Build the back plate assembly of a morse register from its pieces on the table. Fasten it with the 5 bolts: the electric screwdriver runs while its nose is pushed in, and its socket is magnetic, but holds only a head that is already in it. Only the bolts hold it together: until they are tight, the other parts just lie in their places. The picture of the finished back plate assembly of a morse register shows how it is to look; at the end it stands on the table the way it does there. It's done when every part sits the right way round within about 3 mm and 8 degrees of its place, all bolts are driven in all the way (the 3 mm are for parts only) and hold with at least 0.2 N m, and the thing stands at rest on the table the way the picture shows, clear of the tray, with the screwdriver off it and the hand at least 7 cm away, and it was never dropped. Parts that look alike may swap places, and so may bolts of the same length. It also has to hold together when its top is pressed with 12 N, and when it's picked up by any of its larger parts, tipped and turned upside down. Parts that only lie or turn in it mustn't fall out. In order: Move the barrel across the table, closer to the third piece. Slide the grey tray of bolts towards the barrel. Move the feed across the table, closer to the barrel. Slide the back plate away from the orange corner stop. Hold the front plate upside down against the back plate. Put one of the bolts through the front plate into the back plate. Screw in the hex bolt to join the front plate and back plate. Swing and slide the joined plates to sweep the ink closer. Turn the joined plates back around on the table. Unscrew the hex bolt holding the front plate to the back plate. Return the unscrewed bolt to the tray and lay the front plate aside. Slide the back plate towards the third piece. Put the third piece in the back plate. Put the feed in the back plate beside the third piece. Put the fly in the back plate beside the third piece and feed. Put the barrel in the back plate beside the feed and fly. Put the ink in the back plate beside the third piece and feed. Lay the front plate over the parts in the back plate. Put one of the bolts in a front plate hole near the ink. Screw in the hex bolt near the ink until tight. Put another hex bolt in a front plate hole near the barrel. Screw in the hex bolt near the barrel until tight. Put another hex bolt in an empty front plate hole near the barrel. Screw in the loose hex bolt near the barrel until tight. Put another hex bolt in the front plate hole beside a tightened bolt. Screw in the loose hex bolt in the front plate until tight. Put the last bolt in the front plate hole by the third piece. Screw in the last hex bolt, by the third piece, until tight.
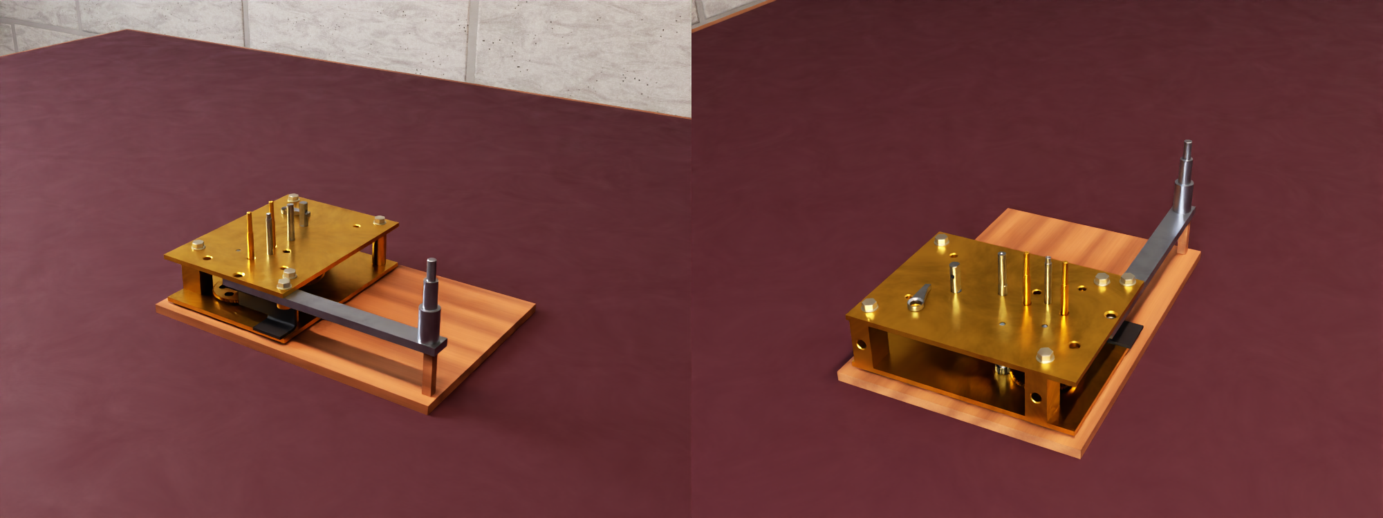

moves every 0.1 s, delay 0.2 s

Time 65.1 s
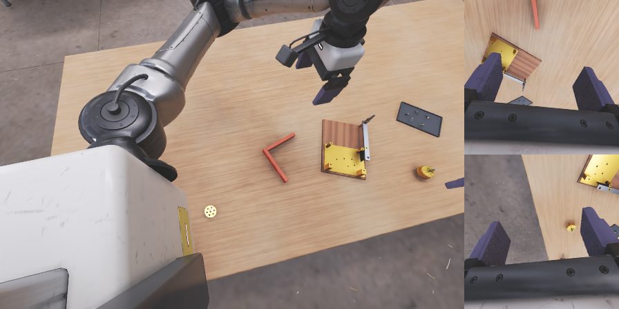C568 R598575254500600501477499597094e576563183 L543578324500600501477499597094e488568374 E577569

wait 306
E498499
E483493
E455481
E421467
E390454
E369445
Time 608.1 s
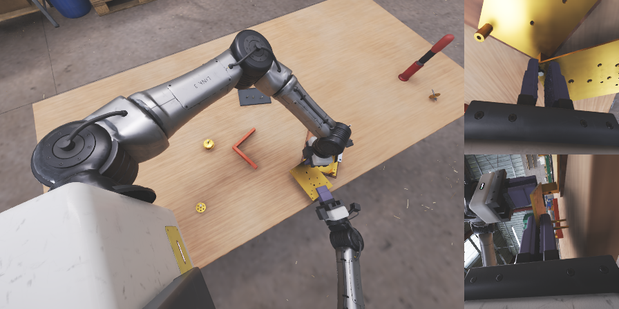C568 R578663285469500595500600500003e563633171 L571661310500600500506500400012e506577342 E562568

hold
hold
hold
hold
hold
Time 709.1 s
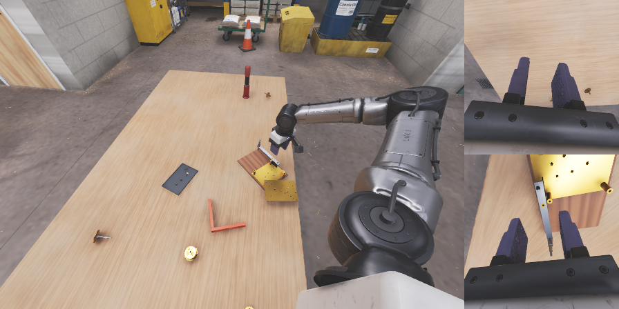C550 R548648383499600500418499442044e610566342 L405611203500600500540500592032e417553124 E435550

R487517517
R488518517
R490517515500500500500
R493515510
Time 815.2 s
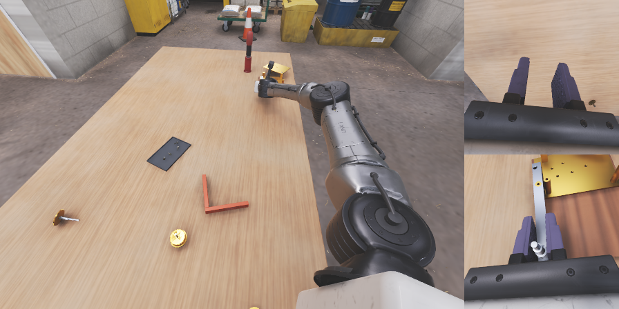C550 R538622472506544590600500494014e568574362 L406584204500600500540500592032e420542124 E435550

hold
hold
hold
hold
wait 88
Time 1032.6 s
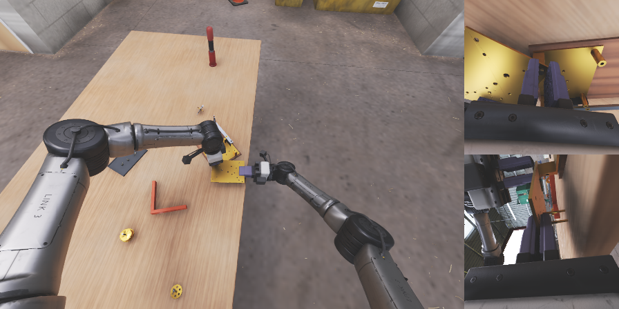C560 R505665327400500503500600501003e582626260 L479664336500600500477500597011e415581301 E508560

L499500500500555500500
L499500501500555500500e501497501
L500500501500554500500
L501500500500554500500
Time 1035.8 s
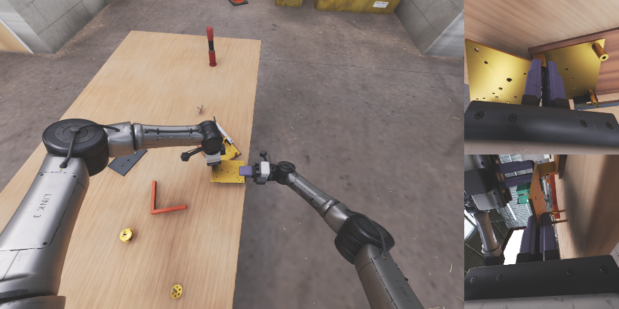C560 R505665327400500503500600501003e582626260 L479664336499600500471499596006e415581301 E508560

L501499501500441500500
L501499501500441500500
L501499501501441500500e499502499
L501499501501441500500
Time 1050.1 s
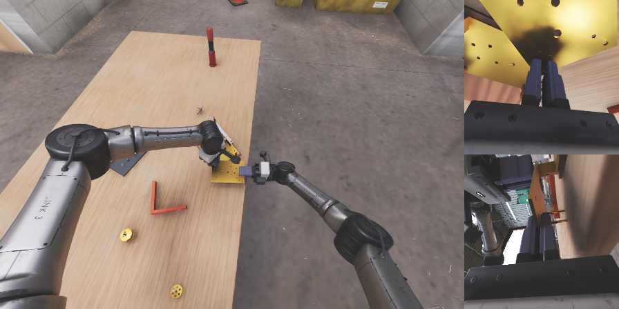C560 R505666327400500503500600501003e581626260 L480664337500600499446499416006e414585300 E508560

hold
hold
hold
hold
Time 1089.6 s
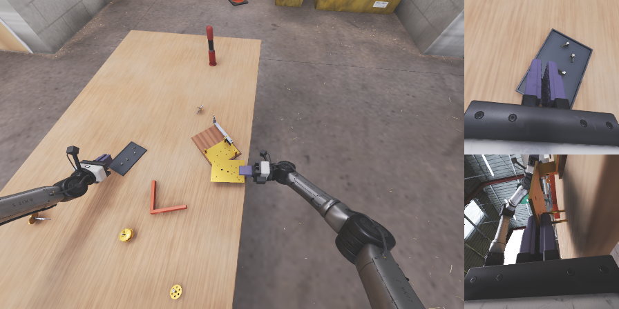C560 R505664327400500503500600501003e582626260 L371661340512545588599500487006e350578246 E508560

L500511501
L499507500
L499506500
L500504500
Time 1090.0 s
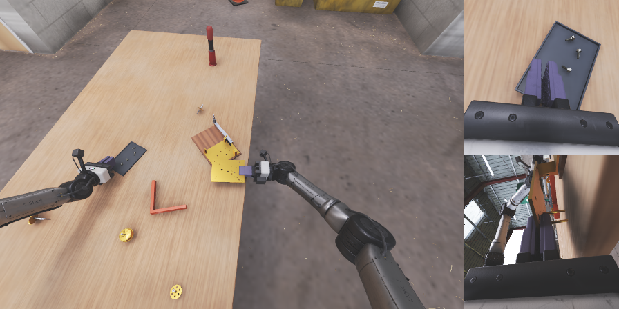C560 R505664327400500503500600501003e582626260 L370666340512545589599500487006e351582249 E508560

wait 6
L500500500500500500508
hold
hold
hold
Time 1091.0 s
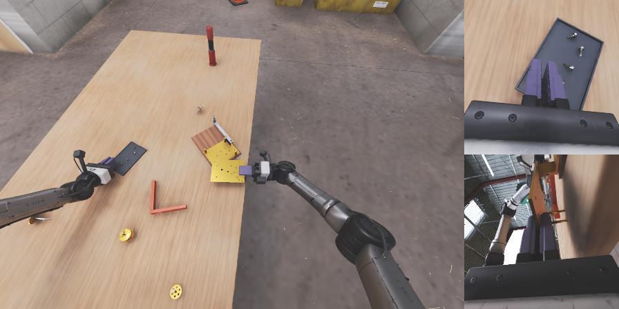C560 R505664327400500503500600501003e582626260 L370667340512545588599500487006e352583250 E508560

hold
hold
L500498500
L501493499
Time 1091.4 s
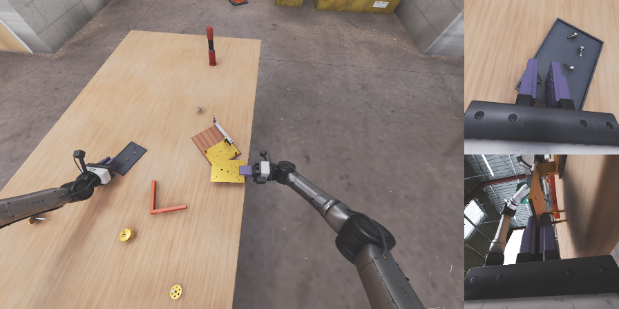C560 R505664327400500503500600501003e582626260 L370667340512545588599500487014e352583250 E508560

L501487498500500500520
L500483496
L499482494
L499484493
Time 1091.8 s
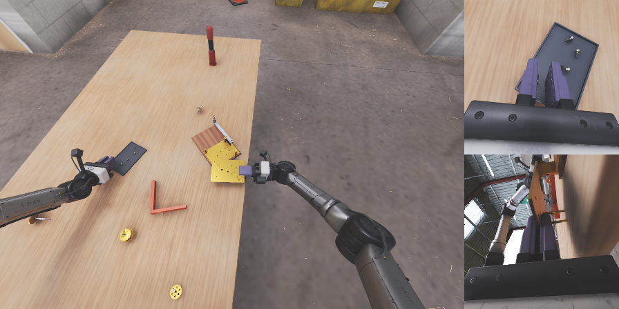C560 R505664327400500503500600501003e582626260 L371663340512545588599500487014e351581248 E508560

L500488494
L501494497
L500498500
hold
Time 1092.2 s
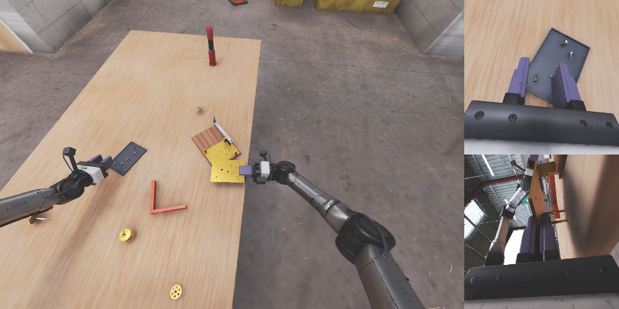C560 R505664327400500503500600501003e582626260 L370657337512545588599500487034e348577243 E508560

hold
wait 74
R500498500
R500494500
R500491500
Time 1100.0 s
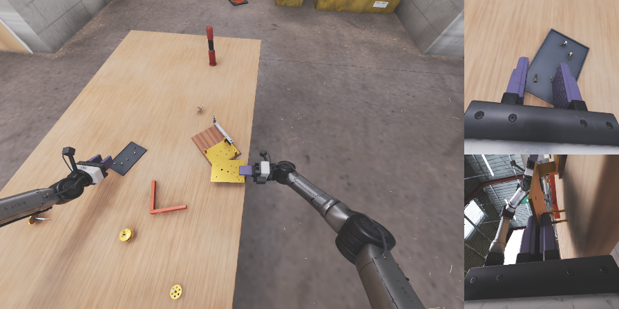C560 R505664327400500503500600501003e582626260 L370657337512545588599500487034e348577242 E508560

R500491501
R503487500
R505482499
R508478499
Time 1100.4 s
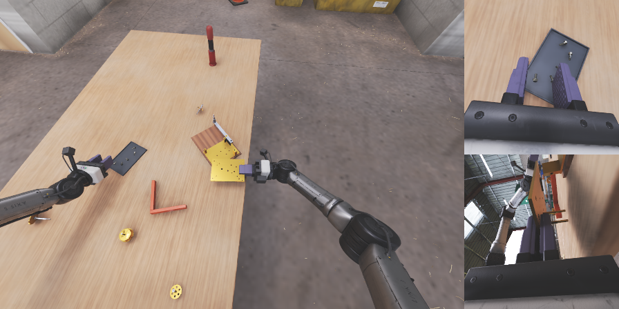C560 R505662327400502503502600501003e584625260 L370657337512545588599500487034e348577243 E508560

R509476500
R509475501
R508476501
R507478500498500501500
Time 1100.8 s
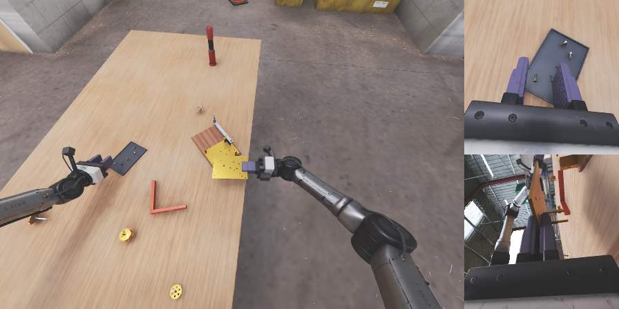C560 R508653326400502503502600501003e591621260 L370657337512545588599500487034e348577243 E508560

R507479498496500502500
R506484495492500502500
R504488492487500501500
R502493489482500501500
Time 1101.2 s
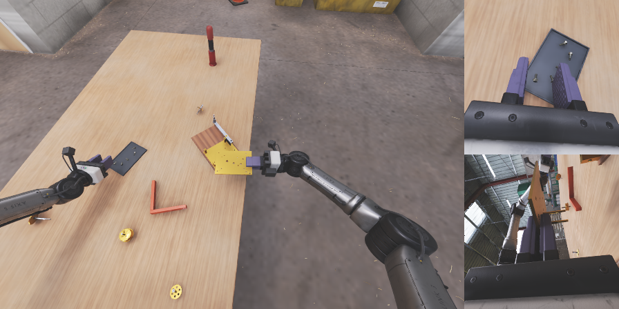C560 R511644326400501503501600498003e598617259 L370657337512545588599500487034e348577242 E508560

R500497486478501502500e511491495
R500500484475501502500
R500500484475500502500
R500501485475500502500
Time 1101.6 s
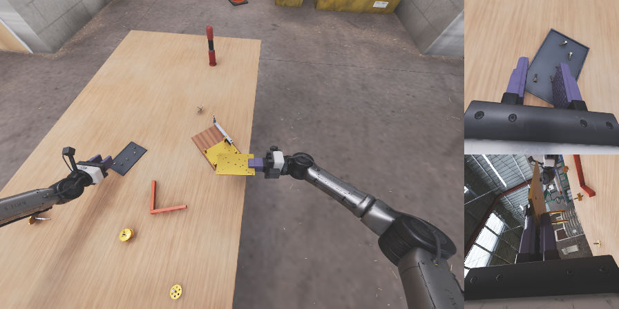C560 R512641321400501504500596473003e603614257 L370658337512545588599500487034e348577243 E508560

R499500486475501502500
R499500486475501502500
R499500486475500502500
R500500486475500502500
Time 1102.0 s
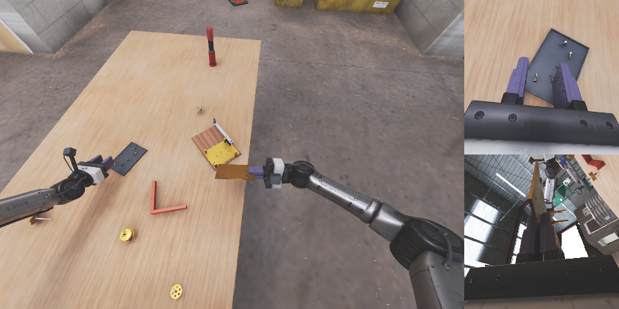C560 R512642315400501505498579439003e607611255 L370658337512545588599500487034e348577243 E508560

R499499486476500502500
R499500485476501503500
R499501484475501503500
R499501484475501502500
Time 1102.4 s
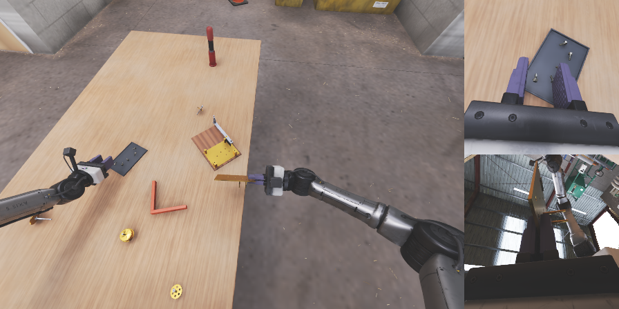C560 R511642308400501505496551414003e611609254 L370658337512545588599500487034e348577243 E508560

R499500484475500502500
R499500484475500503500
R499500484475500503500
R499500484475501503500
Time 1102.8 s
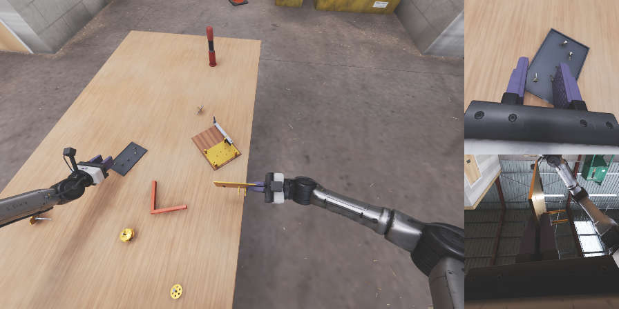C560 R511643301400500507494516401003e614607252 L370658337512545588599500487034e348577243 E508560

R499500485476501503500
R499500485476500503500
R499500485475500503500
R499500485475501503500
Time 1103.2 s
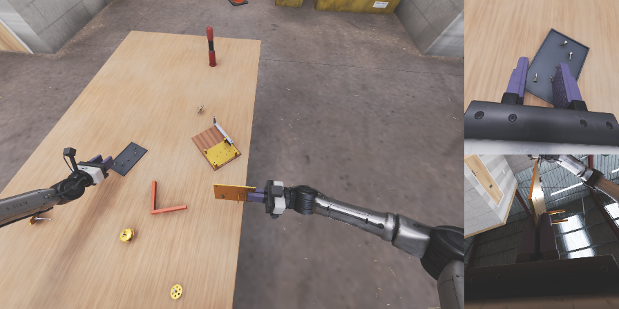C560 R511643295400500508492478403003e617606250 L370658337512545588599500487034e348577243 E508560

R500500485475501503500
R500500485475500504500e504494500
R500500486476500504500
R499500486476500503500
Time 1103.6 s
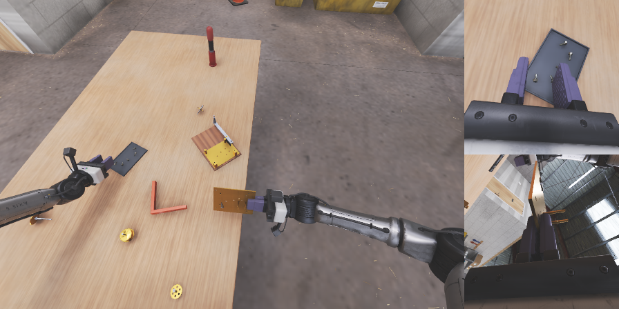C560 R510643288400500509493444418003e619604249 L370658337512545588599500487034e348577243 E508560

R499500485475501503500
R499500485475501504500
R499500485475501504500
R499500486475500504500
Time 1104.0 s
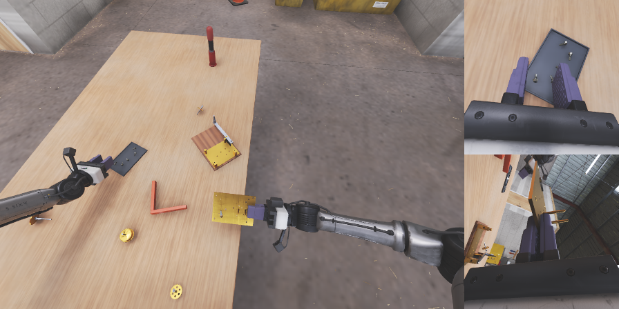C560 R510643282401499511495417444003e620602248 L370658337512545588599500487034e348577243 E508560

R499500486476500504500
R499502487478501504500
R499506488480501503500
R499514492486500502500
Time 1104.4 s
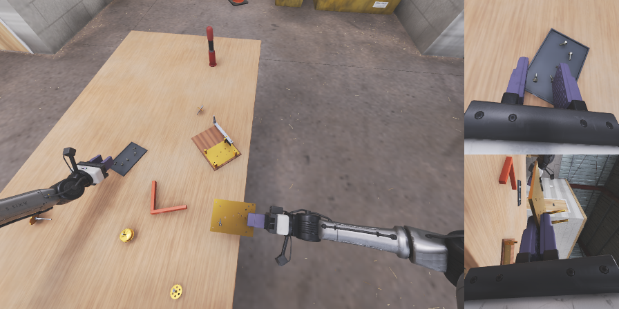C560 R510644276401499512499402478003e621601247 L370658337512545588599500487034e348577243 E508560

R499522497
R499527500498500501500
R499529500
R500528499
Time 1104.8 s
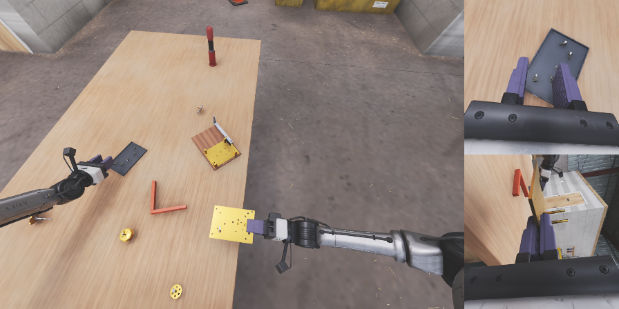C560 R510650272401499513501400499003e620604247 L370658337512545588599500487034e348577243 E508560

R500526499
R500523500
R499519501
R499515500
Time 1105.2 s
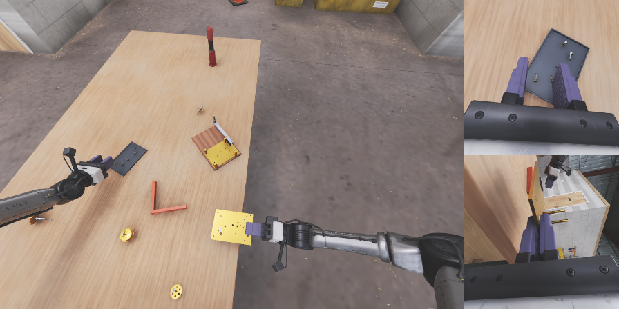C560 R509662272401499513501400500003e616611247 L370658337512545588599500487034e348577243 E508560

R500513500
R501509500
R500503500
hold
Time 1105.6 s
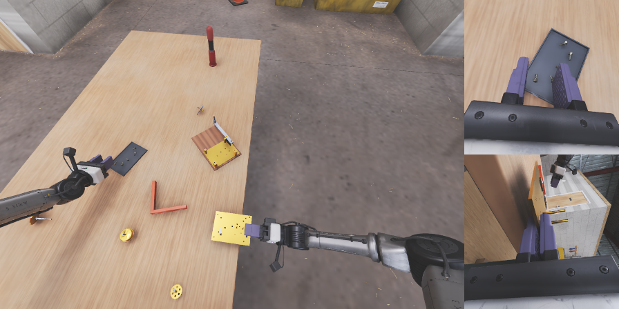C560 R509669272401499513501400499003e612615247 L370658337512545588599500487034e348577243 E508560

hold
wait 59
R500500500
R500502500
R500503500
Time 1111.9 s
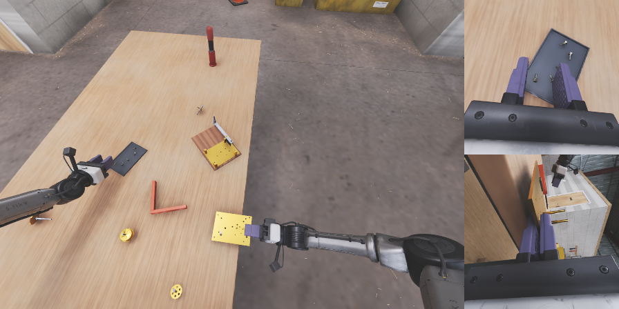C560 R509670272401499513501400500003e612615247 L370658337512545588599500487034e348577243 E508560

R500504500
R500504500
R500504500
R500504500
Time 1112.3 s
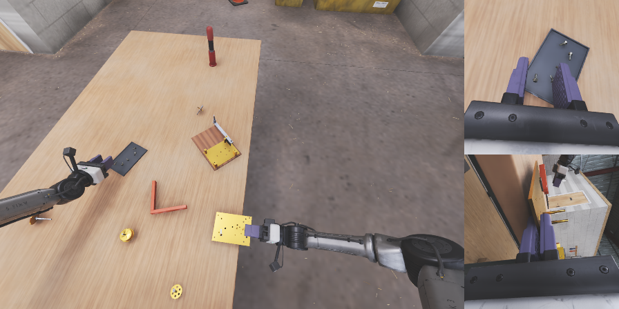C560 R509672272401499513501400500003e611616247 L370658337512545588599500487034e348577243 E508560

R500503500
R500502500
R500501500
R500502500
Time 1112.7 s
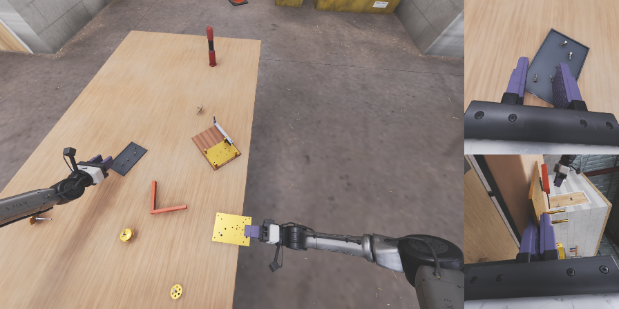C560 R509674272401499513501400500003e611617247 L370658337512545588599500487034e348577243 E508560

hold
R500499500
hold
hold
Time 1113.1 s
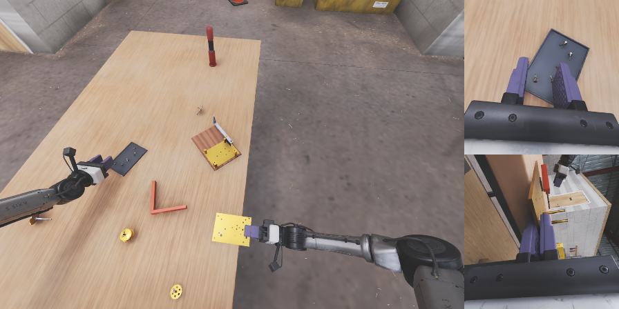C560 R509674272401498513502400500003e610618247 L370658337512545588599500487034e348577243 E508560

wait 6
R500500500500500500514
R500500500500500500511
hold
hold
hold
hold
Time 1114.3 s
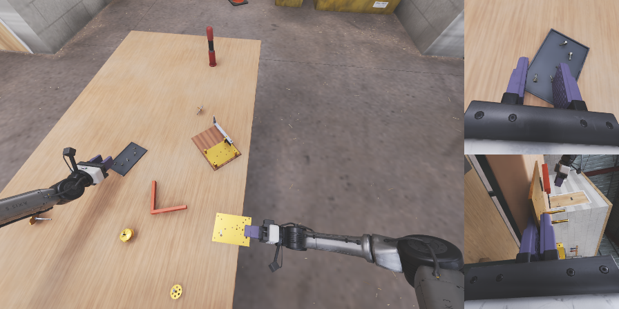C560 R509674272401499513501400500003e610617247 L370658337512545588599500487034e348577243 E508560

R502500500
R507500499
R512500498
R514500498
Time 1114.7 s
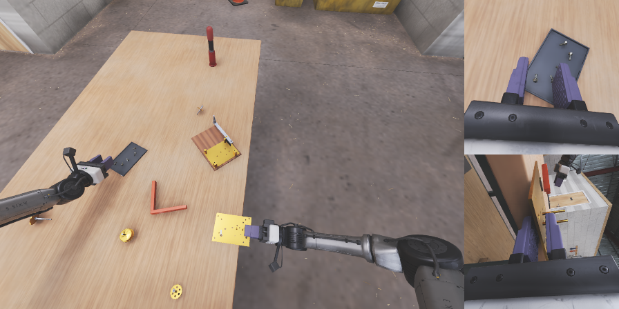C560 R509674272401499513501400500014e611617247 L370658337512545588599500487034e348577243 E508560

R514500499
R514500499
R514497498500500500520
R513492498
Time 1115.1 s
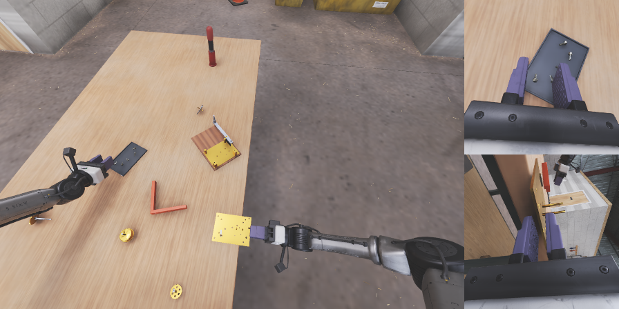C560 R515674271401499513501400500014e613615246 L370658337512545588599500487034e348577243 E508560

R512486498
R511479498
R510472498
R510469499
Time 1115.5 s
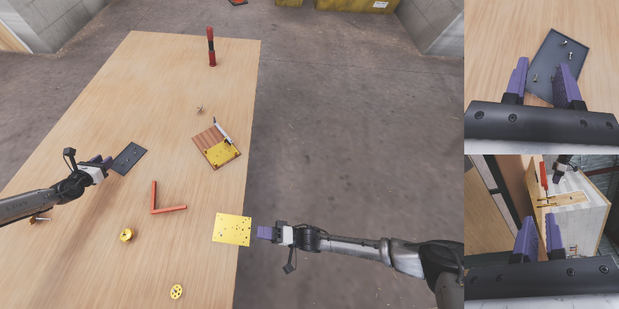C560 R521671270401499513501400500015e618611244 L370658337512545588599500487034e348577243 E508560

R509467499
R507463499
R506460499
R506460499
